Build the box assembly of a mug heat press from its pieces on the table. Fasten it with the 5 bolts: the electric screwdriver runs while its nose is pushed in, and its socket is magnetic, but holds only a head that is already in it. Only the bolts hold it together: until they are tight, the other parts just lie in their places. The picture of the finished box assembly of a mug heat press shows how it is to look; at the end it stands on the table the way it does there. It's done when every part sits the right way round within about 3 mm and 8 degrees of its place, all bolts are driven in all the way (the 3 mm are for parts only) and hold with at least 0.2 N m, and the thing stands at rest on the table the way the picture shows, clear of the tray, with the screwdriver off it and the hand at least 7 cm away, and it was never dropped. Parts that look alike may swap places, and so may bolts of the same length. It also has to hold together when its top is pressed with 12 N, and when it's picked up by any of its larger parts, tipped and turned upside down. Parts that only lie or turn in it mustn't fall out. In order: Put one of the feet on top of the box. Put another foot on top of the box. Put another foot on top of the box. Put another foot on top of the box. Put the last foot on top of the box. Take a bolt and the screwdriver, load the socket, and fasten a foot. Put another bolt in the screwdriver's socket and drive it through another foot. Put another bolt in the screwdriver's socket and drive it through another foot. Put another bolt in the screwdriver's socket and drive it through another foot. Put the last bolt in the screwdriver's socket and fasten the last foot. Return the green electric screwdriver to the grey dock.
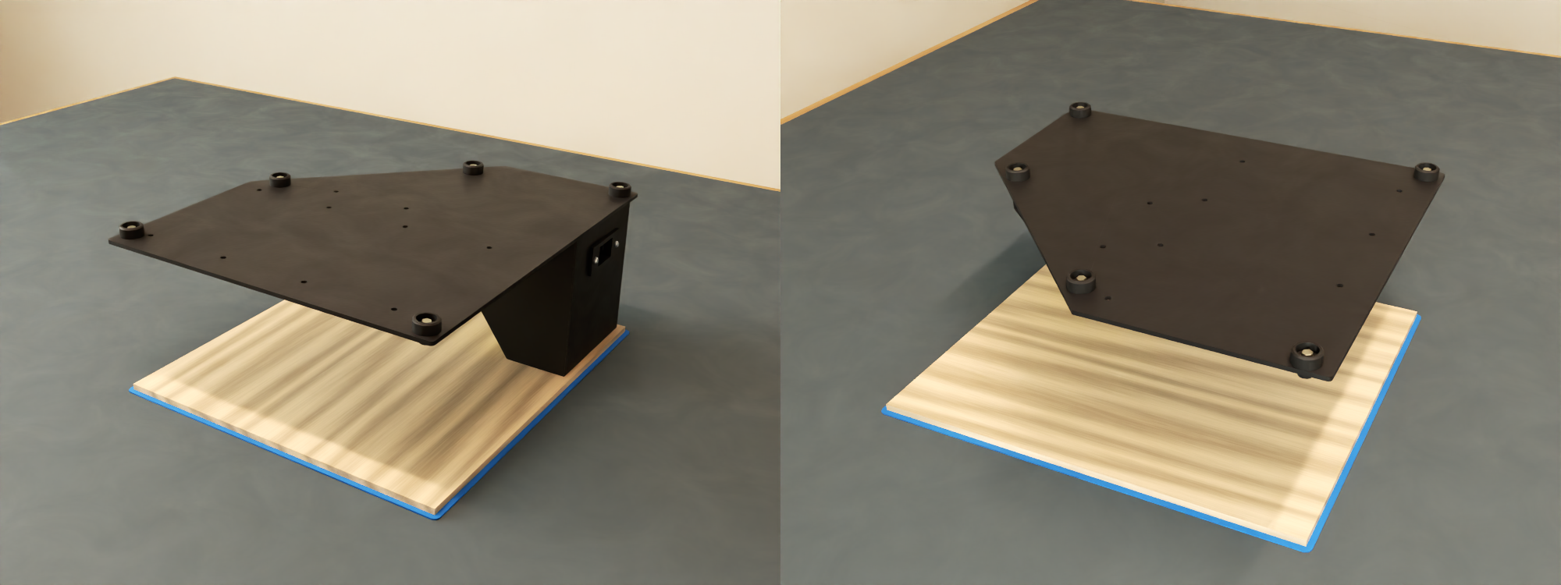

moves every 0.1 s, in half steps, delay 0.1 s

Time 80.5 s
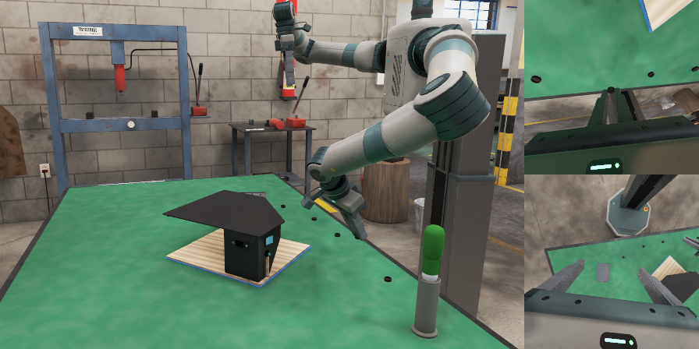C514 R525514653512599490498490401128e548477733 L565610519545581538453485587017e581516434

R508538467479506477500 L477456574542512515500
R508534469479506479500 L479462569542512515500
R508532471479506479460 L480464567542510517500
R506532471481508476460 L482466565543510519500
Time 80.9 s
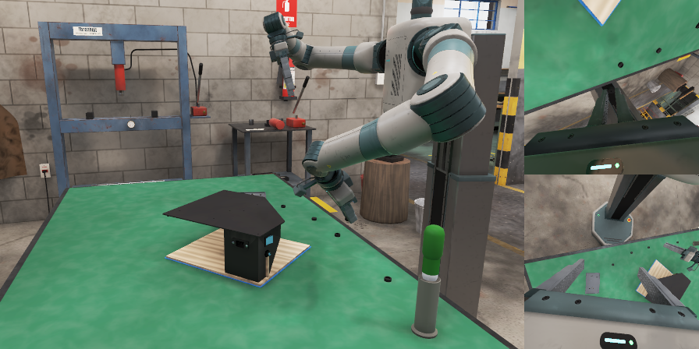C514 R526521647526594477492478403128e548484733 L561602532542573554463460584017e580516435

R504532471481506476460 L482468561541508521500
R505530473481506476460 L481470559541508521500
R505528473481506476460e500534498 L481470559539508523500
R507528475481506474460 L483472559539506523500
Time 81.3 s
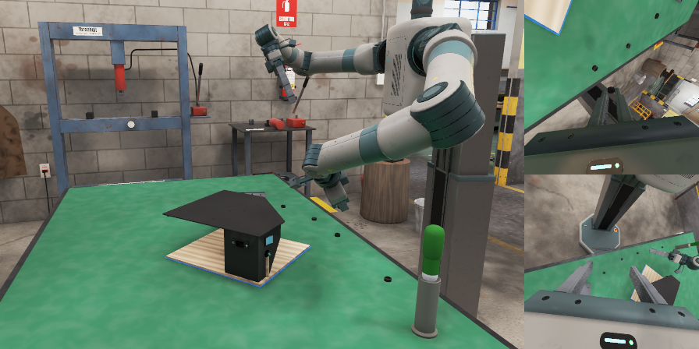C514 R526526643537587466486470406088e547491733 L557597542538564567473438574017e581520436

R507526475481506474460 L485472558540504525500
R507528475481506474500 L483472557538504525500
R505528473483504476462 L483472557538502527500
R505528473483504476500 L483472557536502528500
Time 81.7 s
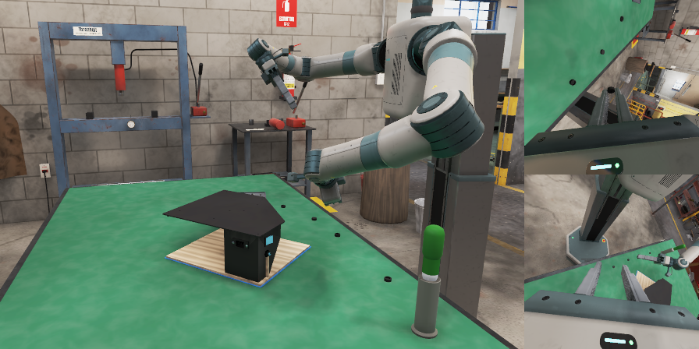C514 R527531638548575455477462411048e548497733 L554592552532551580486419558017e582524438

R505528473483504474500 L485472556536500528500
R505528475483506474500 L483470557536498530500
R505528475483504474500 L483470557536498530500e506546517
R505528475483504474500e494540485 L483472559536496532500
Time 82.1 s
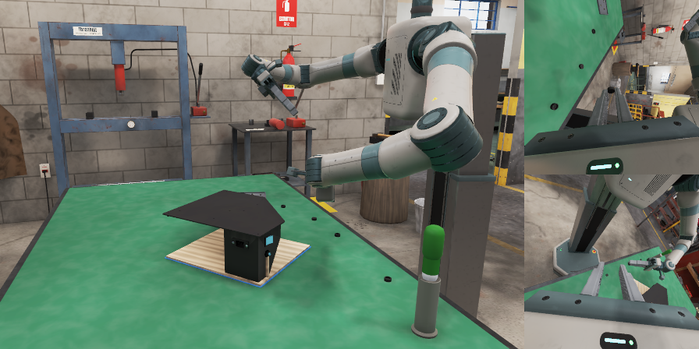C514 R527537633559560445467456416036e547505731 L550587564524536590504407536017e583531440

R505530473483504474500 L482472561534496532500
R507530473483504474500 L482472561532494532500
R507530473483502474500 L482472563532492532500
R507532473483502474500 L482470563532490532500
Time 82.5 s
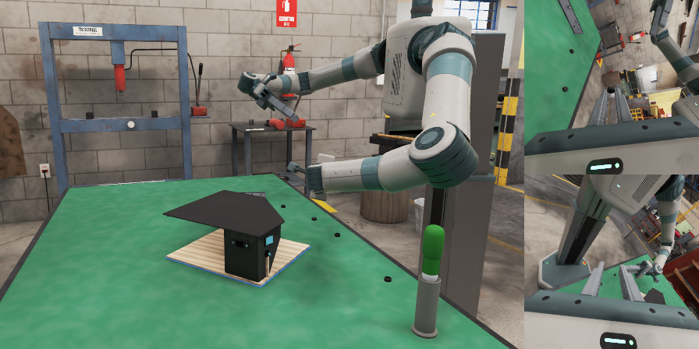C514 R528542628566543439458454422036e546512728 L547582574517520597522404516017e585540444

R506532471485502474500 L480468565530488532500
R508534469485502474500 L478466567530488532500
R508534467485502474500 L477464572529486535500e514576559
R510538464483502474500 L476462578529486535500
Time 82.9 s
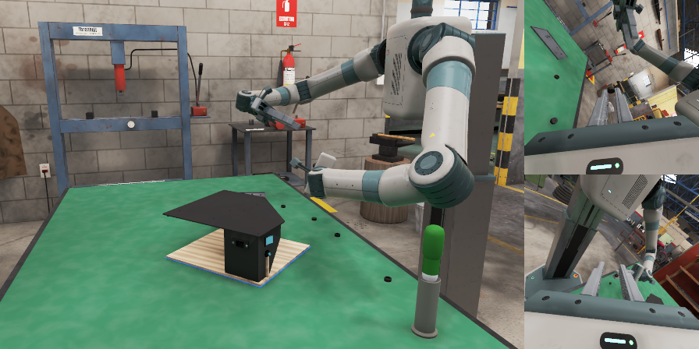C514 R529548623571525435449454427036e545522723 L543576586508504600540408500017e588553452

R509540461483502474500 L476460582528484533500
R513542460485502476500 L476460582526484529500
R515538460487502479500 L478460577521484525500e504564578
R516530466492500485500 L480466565515486520500
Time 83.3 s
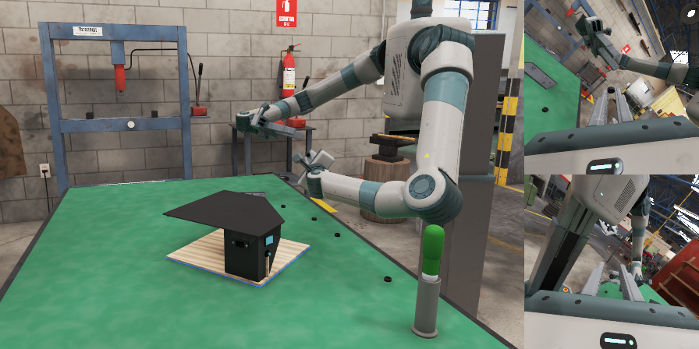C514 R530556616573507432441456432036e545533717 L538570600500488599558419490017e590567465

R515520472 L486474550510490515500
R510510483e494506489 L492484529
R507504491 L498492512502498504500
hold
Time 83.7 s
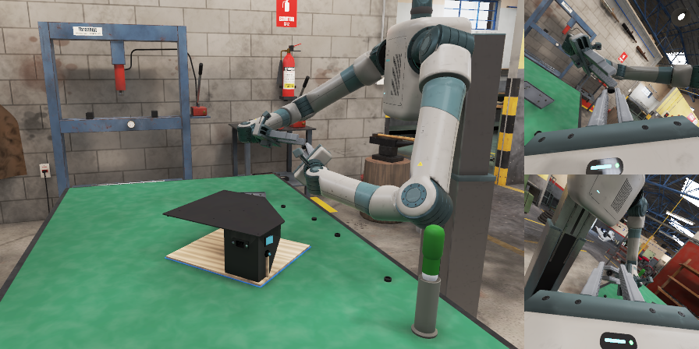C514 R532559612574501432439457433036e545539712 L536566609496482598565425489017e590574475

hold
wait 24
R505502495
R509504491
R514508486
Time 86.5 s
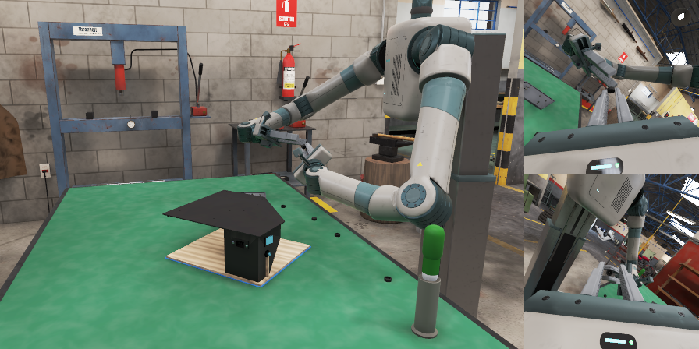C514 R532559612573501432439457433036e545538712 L536566609496482598565425489017e590574475

R516508484
R514508484
R510506487
R507504491
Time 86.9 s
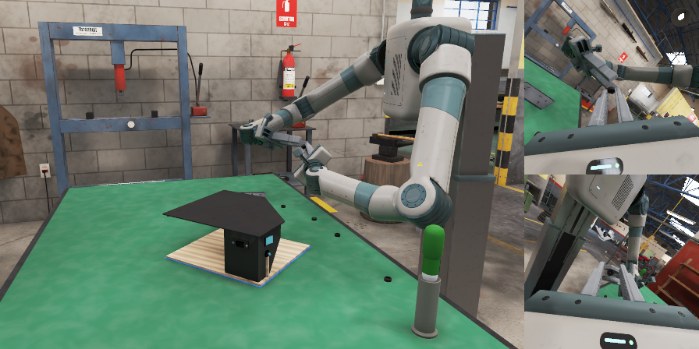C514 R534561609574501432439457433036e545540712 L536566609496482598565425489017e590574475

R505502495
hold
R502500500500500500493
hold
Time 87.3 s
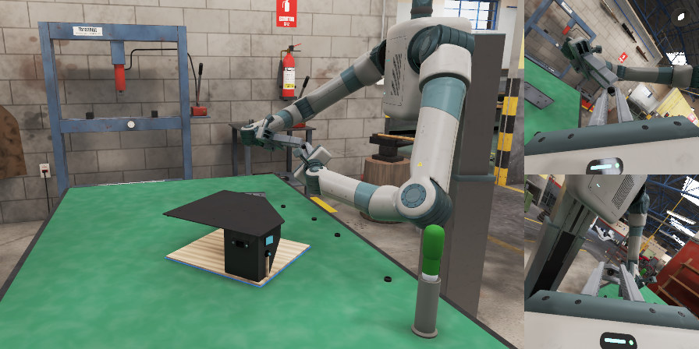C514 R535562608574501432439457433036e545540711 L536566609496482598565425489017e590574475

R502498500500500500493
hold
R502498500500500500493
hold
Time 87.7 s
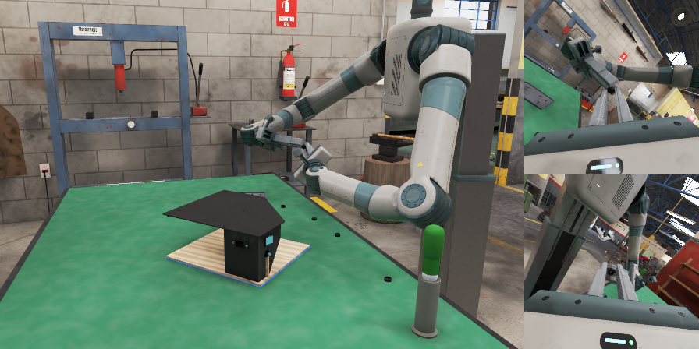C514 R535562608574501432439457433022e545540711 L536566609496482598565425489017e590574475

R502498498500500500493 L502498500
hold
hold
R502498500500502502504
hold
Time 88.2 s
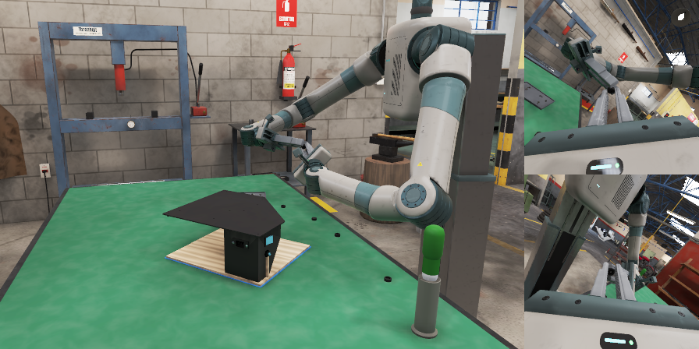C514 R535562608574501432439457433017e545540711 L535565609496482598565425489017e590574475

hold
R502498500500500500500
hold
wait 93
L502498500500500500519
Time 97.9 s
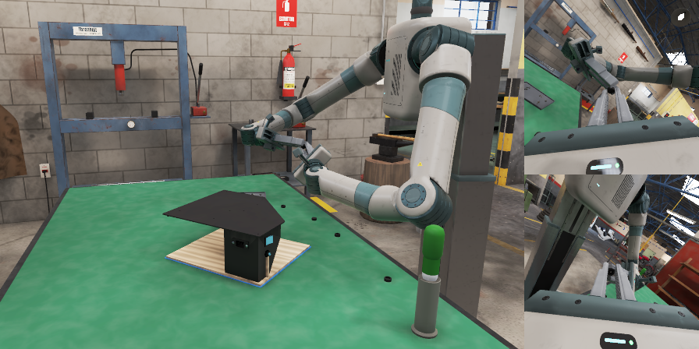C514 R535562608573502432439457433017e545540711 L536565609496482598565425489017e590574475

hold
hold
hold
L502500498
R499496506 L508506487
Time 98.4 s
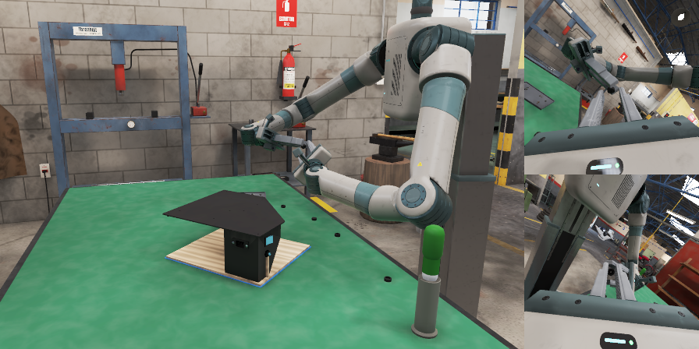C514 R535562608573502432439457434017e545540711 L536565609496482598565425489036e590574475

R494490513 L518516469
R479486521504500499500 L530520438496504497500
R467486522508500501500 L541520408489510493500e526446418
R458498505514502502500 L542512386480514488500
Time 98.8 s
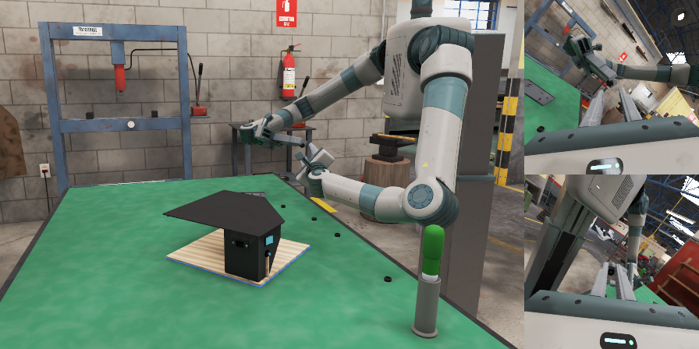C514 R533561610573502432439457433017e545539712 L538568604496482598564424489036e594573472

R459518481519502504500 L543508378476518485500
R463530462521504503500 L540504376472520484500
R466536454521504503500 L540502376469520482500
R468536454523506505500 L539500380467520480500e495380412
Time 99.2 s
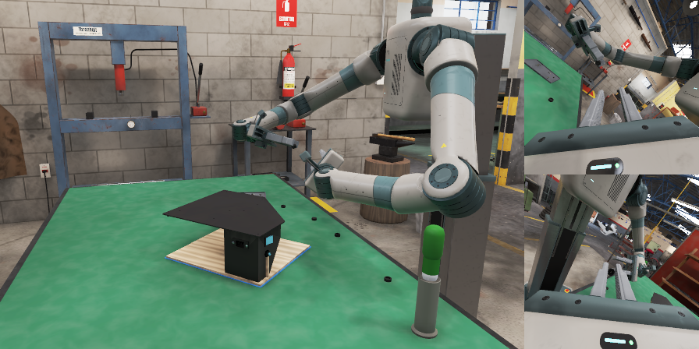C514 R527562610573508432439462430017e540537708 L544570586503494600558419493036e596557453

R468536454523506505500e462486458 L537498384465520478500
R466534454523506505500 L536498388465520478500
R464534454523506505500 L532498391463518481500
R464534456523506507500 L531500395463518481500
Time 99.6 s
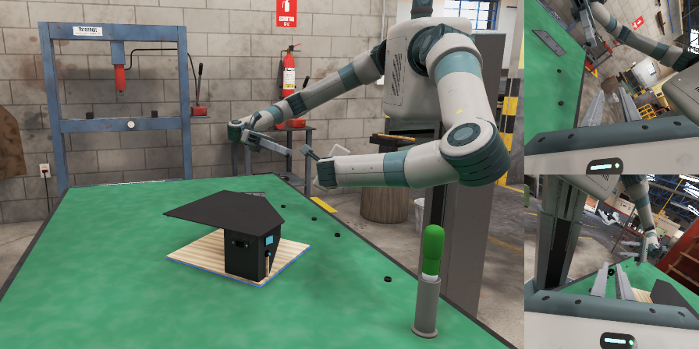C514 R520569600570520432437472427017e534535701 L551570562517515597546411506036e597535438

R462532458523508507500 L531498397461516481500
R461530461523508507500 L532498401461516481500
R461528461523508507500 L532498403459514481500
R459526463523508507500 L530498405459512481500
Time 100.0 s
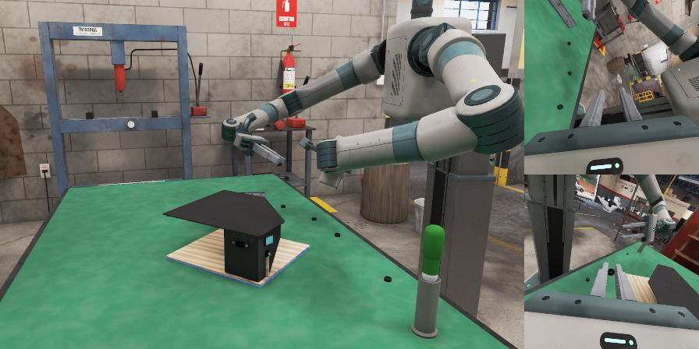C514 R513575592567532433435480426017e529533694 L557570543528534590537410523036e599519431

R459522465523508507500 L528496408458512483500
R457520467523510507500 L528496408458510485500
R458518469521510507500 L529498410458510485500
R456514469521510509500 L528498408458508485500
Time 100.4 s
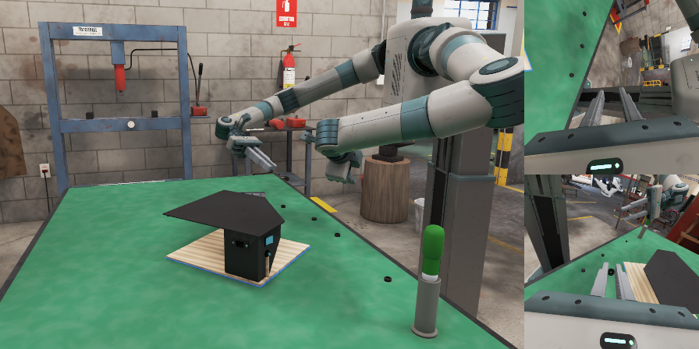C514 R505580585562544435433488427017e524529686 L561570526538552576529415543036e601508427

R456514469521510509500 L528498408458508485500
R454510470521510509500 L528498406456508488500
R454510472521510509500 L530498407456508490500
R454508474519510510500 L528500408454506490500
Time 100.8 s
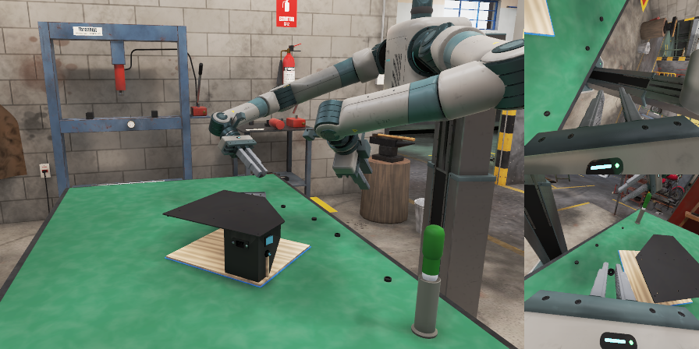C514 R497583580556555438429494430017e520525678 L566570509546566559525426563036e604502426

R454504474519512510500e478466454 L528506408455504492500
R453502476519512510500 L528520408455504494500
R453498476520512512500 L529534410455504494500
R453496478520512512500 L526556418453504494500
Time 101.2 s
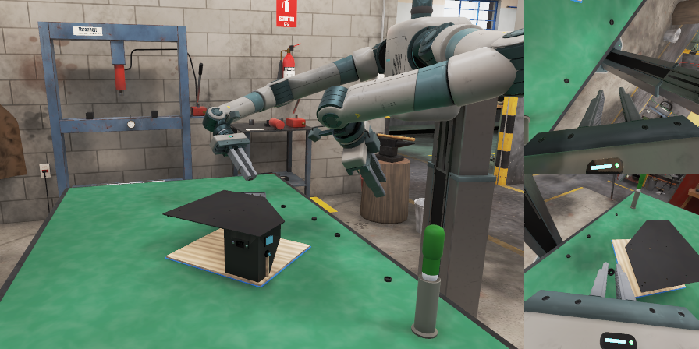C514 R489584575550564442425498434017e516519671 L570570495551576541523442578036e607497425

R451492478518512512500 L523576428453502496500
R449490478518512512500 L517596447453502498500
R451490480518512512500 L512612466456502500500
R451488480518514512500 L506622483458502501500e450578521
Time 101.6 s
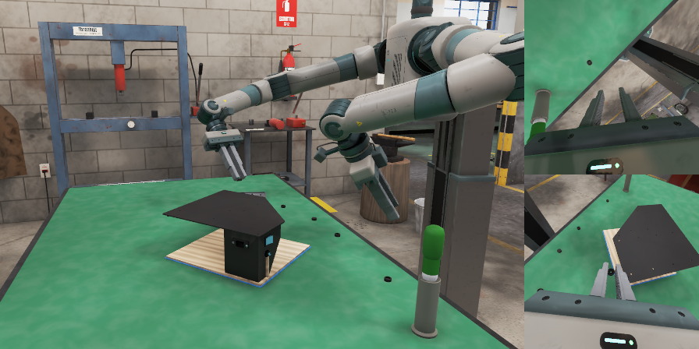C514 R479584570541574447420501440017e513514663 L575584479554583515522468592036e606500425

R451492482516514514500 L503626494460502503500
R458504487514512512500 L502616500466502504500
R471522492509508509500 L502602504472502506500
R485526496 L501578504482502504500
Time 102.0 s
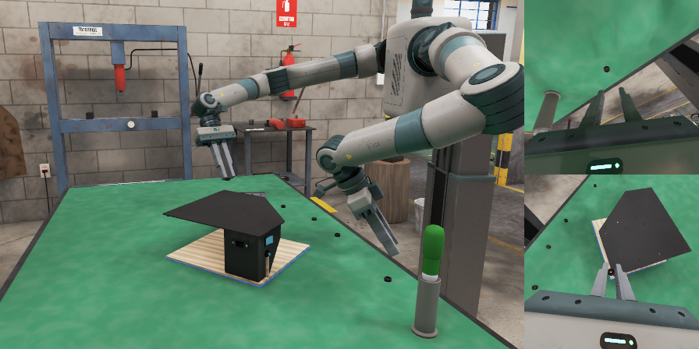C514 R470583567531582452416500446017e511508656 L575606476554584495523491597036e598514429

R496524501502502502500 L502554504490502503500
R500514502 L500530502
L502512502498500502500
hold
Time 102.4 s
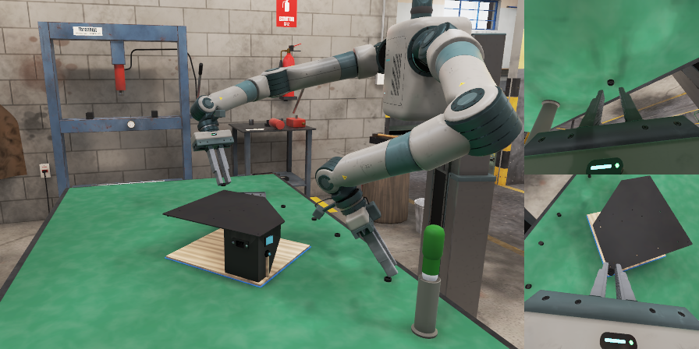C514 R468587566529584453415500448017e511510653 L575617477553584488524499597036e595522432

R504498501500500502500
L502498502
hold
hold
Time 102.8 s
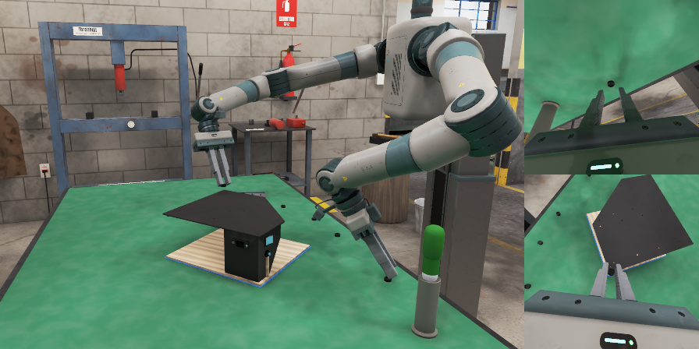C514 R468588566528584454415500448017e511510653 L575618477552584487524500597036e595522433

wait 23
R506500499
R509502493
R512506486
R516508482
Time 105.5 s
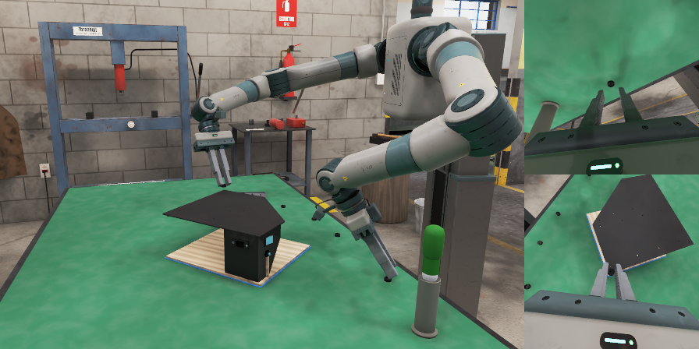C514 R468588566528584454414500448017e511510653 L575618477552584487524500597036e595522432

R514510486
R511510493
R506508499
R504504501
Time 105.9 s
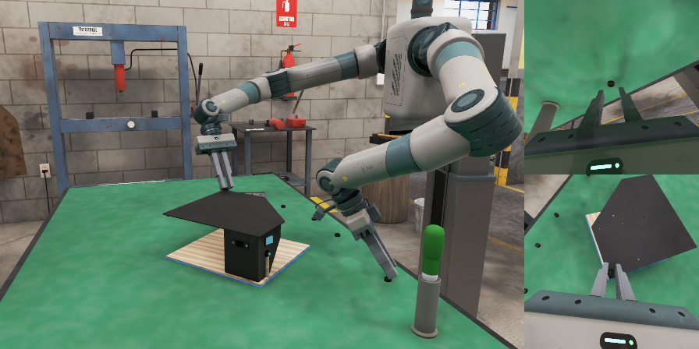C514 R470590563528584454414500448017e512511651 L575618477552584487524499597036e595522432

hold
R502500502
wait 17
L502502502
L502510502
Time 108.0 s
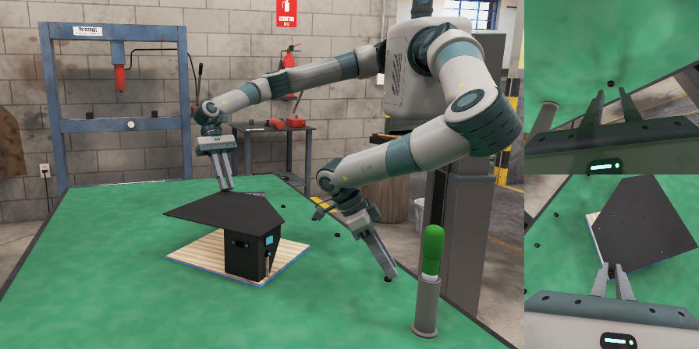C514 R470591563528584454414500448017e512512651 L575618477552584487524500597036e595522433

L502516504
L502518504
L502516504
L502512502
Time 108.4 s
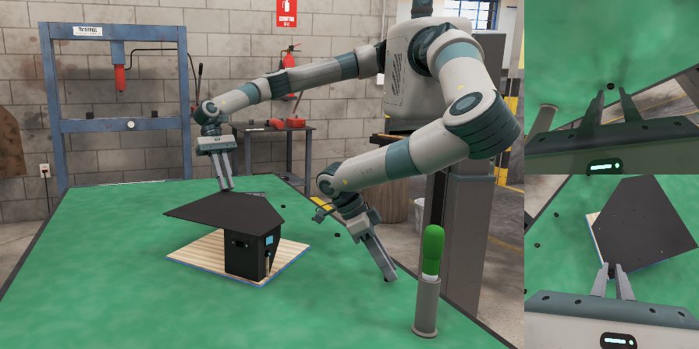C514 R470591563528584454414500448017e512512651 L576620477552584488524499597036e594524433

L500508502
L500504502
hold
L502502502500500500493
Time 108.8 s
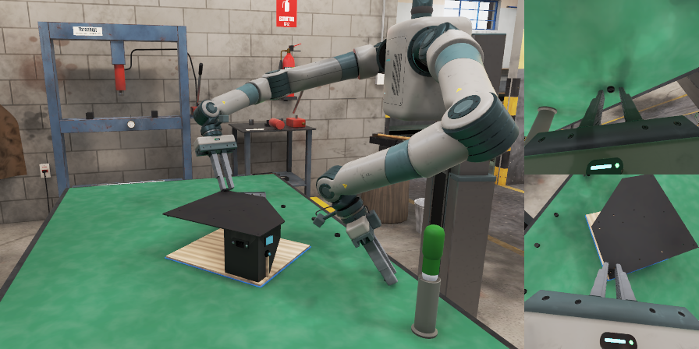C514 R470591563528584454414500448017e512512651 L576622477552584487524500597036e594525434

hold
L502502502500500500493
L502500504500500500493
hold
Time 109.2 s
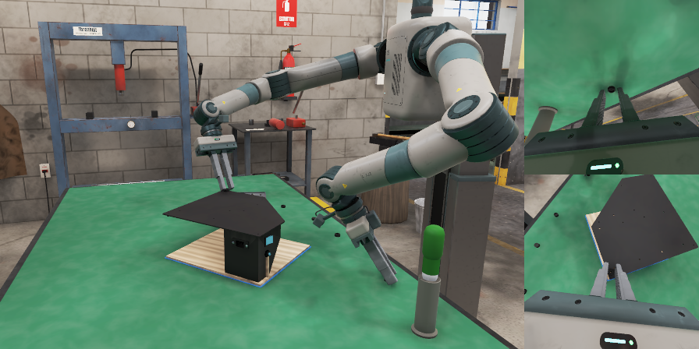C514 R470591563528584454414500448017e512512651 L576622477553584487524500597029e594525434

L502500502500500500493
hold
L502502502500500500493
hold
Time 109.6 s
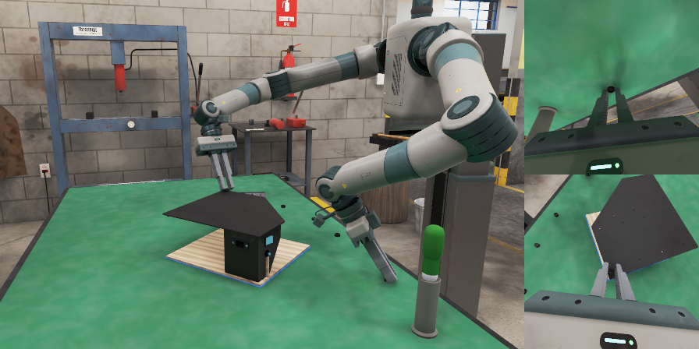C514 R470591563528584454414500448017e512512651 L576622477553584487524500597017e594525434

hold
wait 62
R502500502500500500515
R502500502500500500513
hold
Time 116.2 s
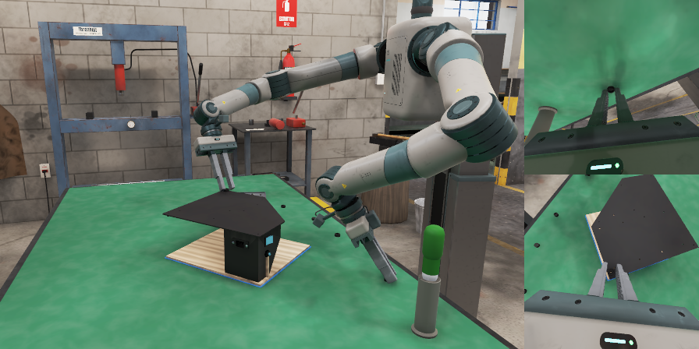C514 R470591563528584454414500448021e512512651 L576622477553584487524500597017e594525434

hold
R504492501 L502492502
R504480501 L500474502
R514470512 L487448506500494502500
R531474534500496500500 L464422515499482506500
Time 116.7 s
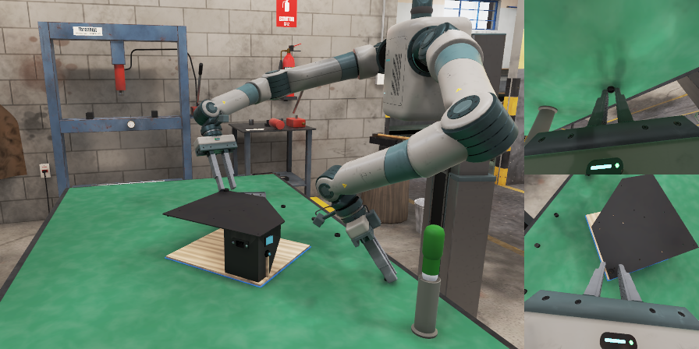C514 R471590563528584454414500448030e512512651 L576621477553584487524500597017e594525433

R548488558500492500500 L445410523499470508500
R557504569500488500500e506494576 L433414529499462508500
R559516569500486500500 L429424529499458508500
R561526567502484500500 L431436527499456506500
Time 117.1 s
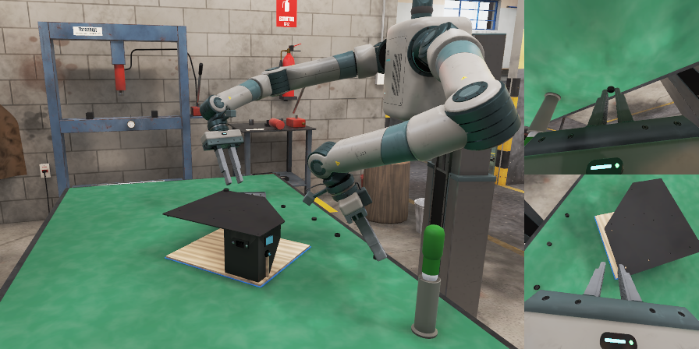C514 R477587570529584455416500445030e512509663 L567607480550586494510501600017e593519432

R563530564502482500506 L435442527501456506500
R563532566502480500500 L437448526501454506500
R563532568500478498500 L437452526501454506500
R561532569500478498500 L437456526501454504500
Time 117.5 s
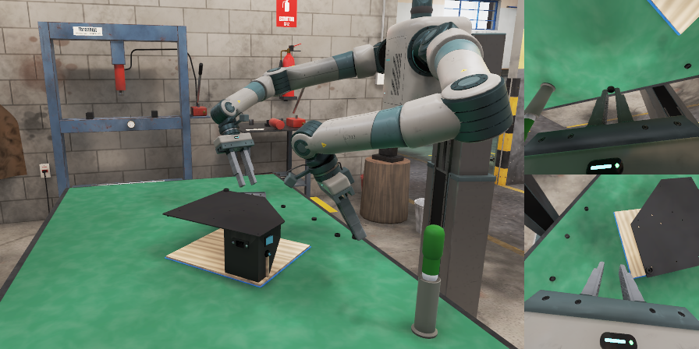C514 R488593582533585459423500437036e514510675 L555597484546588507482501598017e591516432

R561534567500478498500 L435460525502456502500
R559534567500478500500 L433462525504456501500
R561534567500478498500 L431466527504456499500
R559534567500478498500 L429468527504456499500
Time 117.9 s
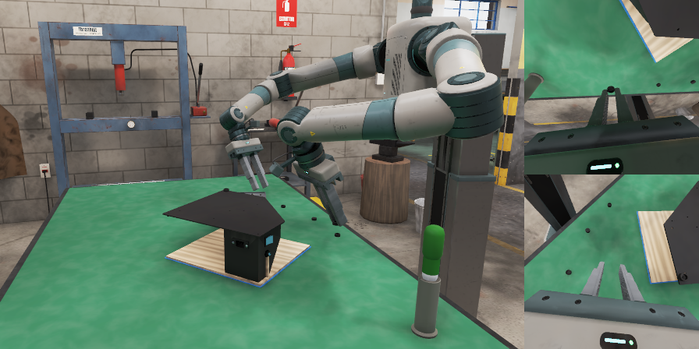C514 R498599593539585464432500427036e518513685 L543589489541589521456500590017e588515432

R559534567500478498500e517510536 L427472528504456498500e464506515
R557534565500480498500 L421476528504456498500
R559534565500482498500 L415482531503456496500
R557538565500484498500 L407488532505456495500
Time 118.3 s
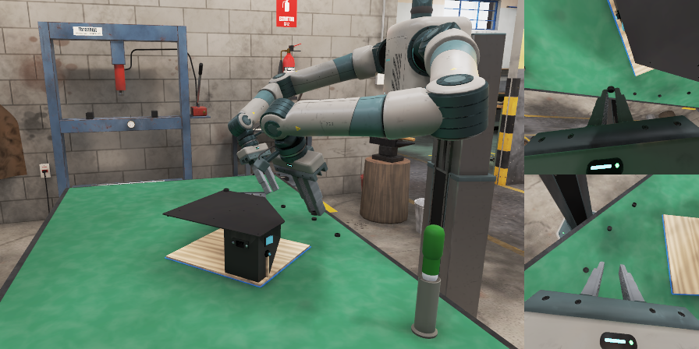C514 R508605605544584469442500419036e521515692 L530584493535587533433499574017e582516434

R552540562500486498500 L403494533505458493500
R545542553500488498500 L407502532505464495500
R533540538500492500500 L425514528503474496500
R521536520500494500500 L454524518502484498500
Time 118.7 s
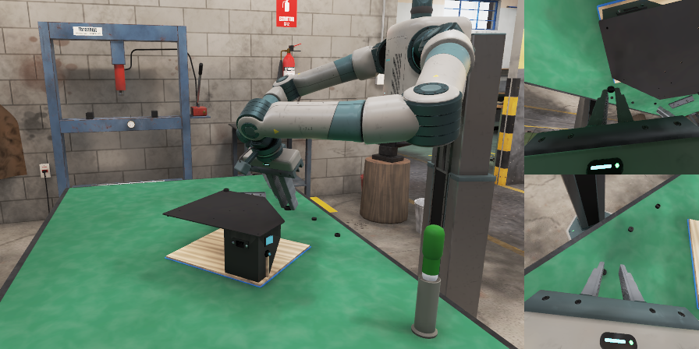C514 R517612616547584473449500414036e526518700 L513583499529585545416500555017e573521440

R509524509 L481526509500492500500
R504514503
R502504502
hold
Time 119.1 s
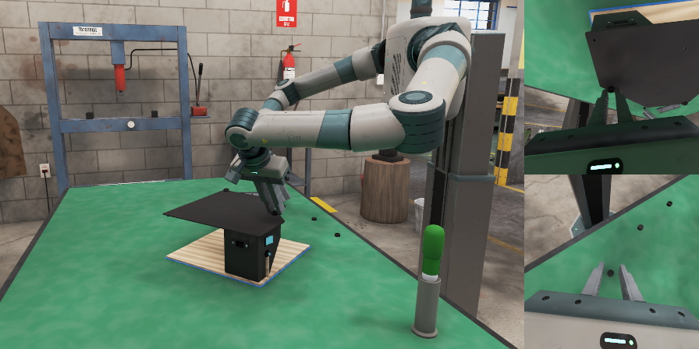C514 R520618618548584474452500412036e527521700 L507588501527584547413501549017e570524443

L502498502
hold
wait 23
L502498504
L505500509
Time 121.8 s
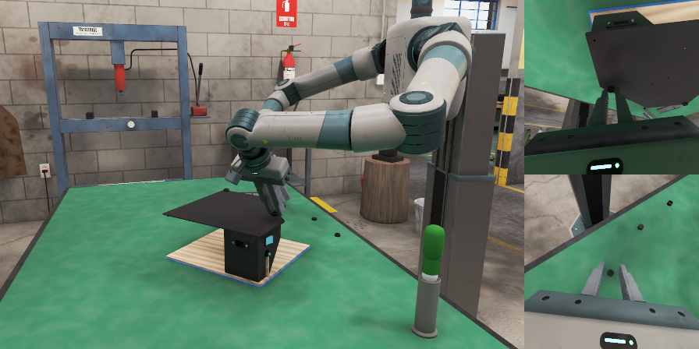C514 R519618618548584474452501412036e527521700 L507588501527584547413500549017e570524443

L510502517
L513506523
L513508524
L509510519
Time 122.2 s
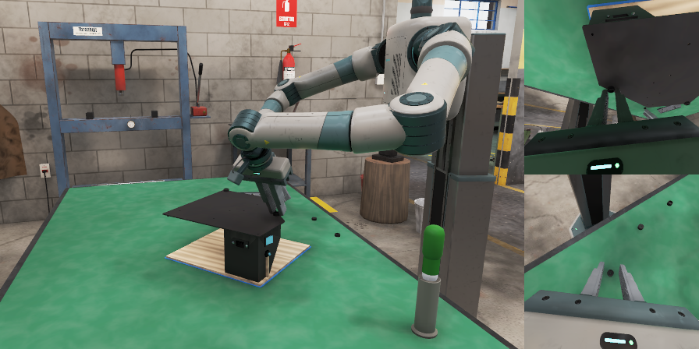C514 R519618618548584474452501412036e527521700 L508589503527584547413500549017e570524443

L506508511
L503506506
hold
L500500502
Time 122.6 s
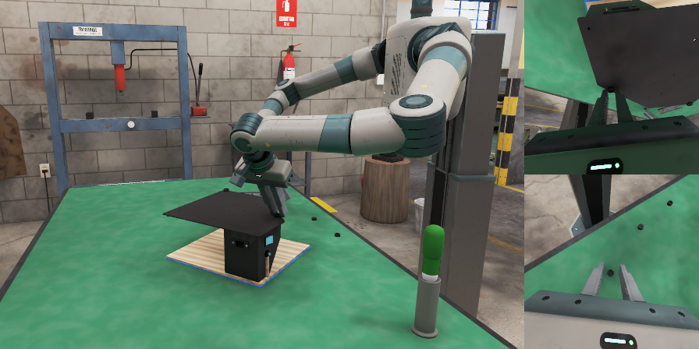C514 R519618618548584474452501412036e527521700 L509590505527584547413500549017e570525443

hold
hold
L502498502
hold
hold
hold
hold
hold
hold
hold
hold
hold
L502498502
L502500502
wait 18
R502500502
R502506502
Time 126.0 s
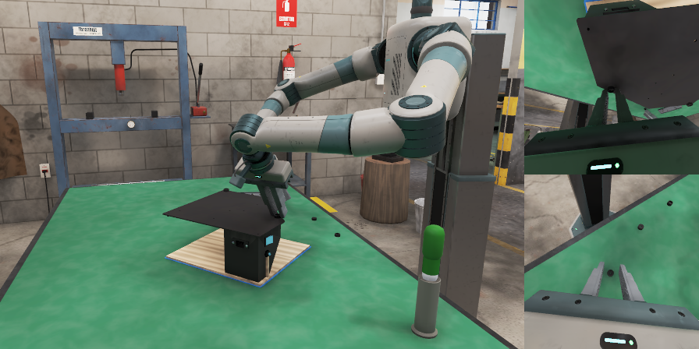C514 R519618618548584474452500412036e527521700 L509591505527584547413500549017e570526443

R502512500
R502516500
R502516500
R502514502
